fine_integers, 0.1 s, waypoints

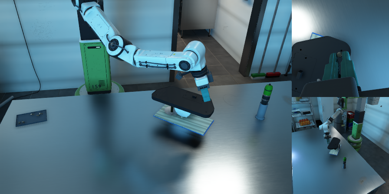R 824 508 211, 6 33 -94, 98 -19 0, 8. Base. Camera 1736 107 844, -83 12 -55, 14 99 0
82370,50780,21134,-22357,-18387,-3912,832,0,0,0

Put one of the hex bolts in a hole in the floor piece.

82391,50693,19956,-22274,-18469,-3896,552,24,-27,2
